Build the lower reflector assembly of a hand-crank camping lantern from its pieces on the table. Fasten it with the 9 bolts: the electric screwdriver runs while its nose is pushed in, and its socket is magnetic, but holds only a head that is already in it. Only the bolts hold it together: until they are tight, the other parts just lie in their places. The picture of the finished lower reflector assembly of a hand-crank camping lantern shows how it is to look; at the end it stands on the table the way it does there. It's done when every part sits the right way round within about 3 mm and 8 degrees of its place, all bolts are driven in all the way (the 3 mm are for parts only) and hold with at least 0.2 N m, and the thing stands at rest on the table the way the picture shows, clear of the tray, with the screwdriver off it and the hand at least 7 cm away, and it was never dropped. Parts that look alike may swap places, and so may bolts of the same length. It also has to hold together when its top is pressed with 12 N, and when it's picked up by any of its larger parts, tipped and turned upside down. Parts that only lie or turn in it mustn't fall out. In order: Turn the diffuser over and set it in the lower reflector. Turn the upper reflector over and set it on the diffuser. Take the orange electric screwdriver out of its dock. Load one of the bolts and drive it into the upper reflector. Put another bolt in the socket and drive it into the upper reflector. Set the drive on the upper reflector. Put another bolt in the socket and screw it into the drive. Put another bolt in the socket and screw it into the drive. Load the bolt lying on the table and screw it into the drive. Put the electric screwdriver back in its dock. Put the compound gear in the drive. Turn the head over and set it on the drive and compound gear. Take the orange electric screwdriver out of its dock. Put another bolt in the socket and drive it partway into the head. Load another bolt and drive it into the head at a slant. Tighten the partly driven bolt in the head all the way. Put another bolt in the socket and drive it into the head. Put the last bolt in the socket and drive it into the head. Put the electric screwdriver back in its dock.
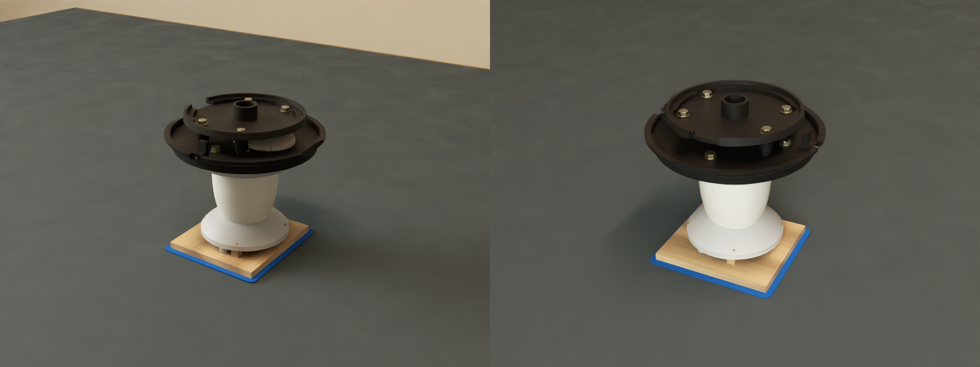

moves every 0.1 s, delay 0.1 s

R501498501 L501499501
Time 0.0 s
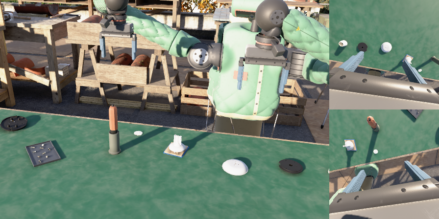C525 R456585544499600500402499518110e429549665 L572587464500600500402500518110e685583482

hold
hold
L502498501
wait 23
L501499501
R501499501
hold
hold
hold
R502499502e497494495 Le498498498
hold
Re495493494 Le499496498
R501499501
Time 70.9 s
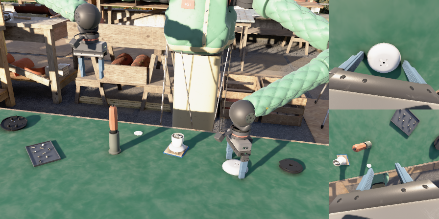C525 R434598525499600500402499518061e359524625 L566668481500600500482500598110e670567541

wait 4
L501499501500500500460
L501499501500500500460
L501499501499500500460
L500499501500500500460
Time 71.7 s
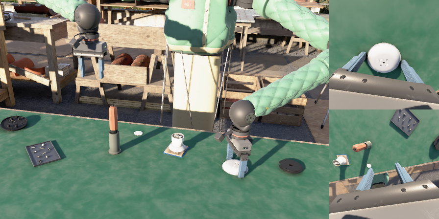C525 R434598525499600500402499518061e359524626 L566668481500600500482500598091e671567541

L501499500500500500490
L501499500500500500490
L501499501500500500490
hold
hold
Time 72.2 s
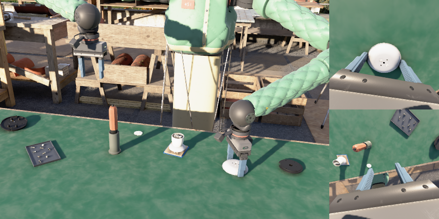C525 R434598525499600500402499518061e359524626 L566668481500600500482500598091e670567541

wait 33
R501498501500500500540
R504498500500500498540 L501496501
R507498498499500496540 L500492501
R513497495498500492539 L499484501500501501500
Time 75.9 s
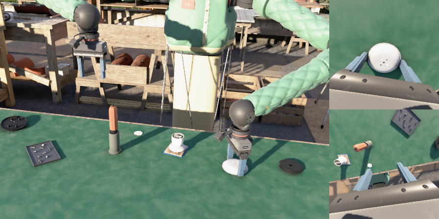C525 R435598525502600500402503518093e359524626 L566667481500600500482500598088e671566541

R519496492498500489500 L497478501500501503490
R525497489497500485500 L492473501501501506490
R529497488497500483500 L487473502501502510490
R529496487497500482500e504512490 L483473502502503514500
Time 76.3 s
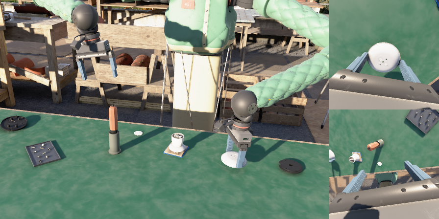C525 R445598520523597496404524518110e359528625 L562657482491600501484497599088e674564542

R529495486496500481500 L480473502502504516500e504501503
R528494486496500481500 L478474503502504517500
R529493486496500481500 L477472503502504518500
R530495486497500481500 L477474503502504518500
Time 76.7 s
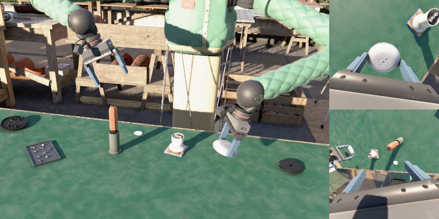C525 R457596513549587491415550516110e360533623 L552645483467594506492491599088e678564544

R530495486497500482500 L477474503501503518500
R529495486496500481500 L477473503501503518500
R527494487496501481500 L478473502501504518500e497510502
R526494488496501482500 L478472503501503518500
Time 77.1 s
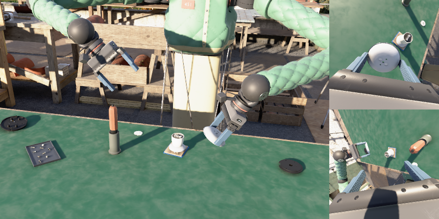C525 R469594506571569486432572513110e362543620 L541633484444582511500487599088e679567547

R528493488496500482500 L478470503500503518500
R527494488497500482500e513530485 L479472504500503518500
R526494487497500481500 L479471503500503518500
R527493487496500481500 L479471503500502518500
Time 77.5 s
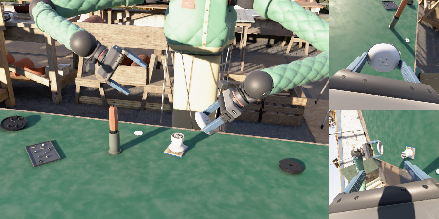C525 R481592500587547484454589508110e366554616 L531620485425565514508488599088e679573549

R526493487496500481500 L479472503500502518500
R526493487497500482500e521541485 L479472502500502518500
R526493487497501482500 L479471502499502518500e484525500
R524492489497501483500e528555489 L479471502499502518500
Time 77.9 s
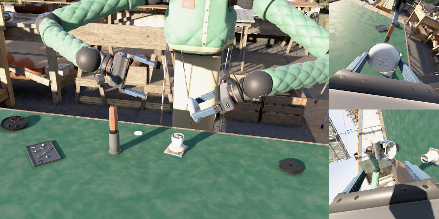C525 R492589493596521482480598504110e373571612 L522608486411543517514491599088e676582551

R521493491497500484500e532559492 L479471502499501519500
R515495494497500488500e529547494 L479471503499501519500
R509495496498500493500e521531495 L480471503499501518500
R505497499499500496500 L480472504500501517500
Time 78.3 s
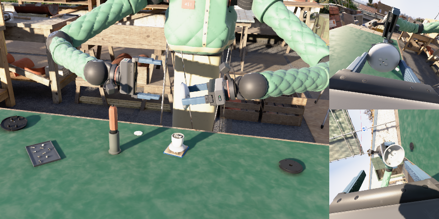C525 R499588490598503481497600500110e383589611 L513595487403517518518496598088e669594553

L484476503500501514500
L489482502499500511500
L493488502499500508500
L497494501
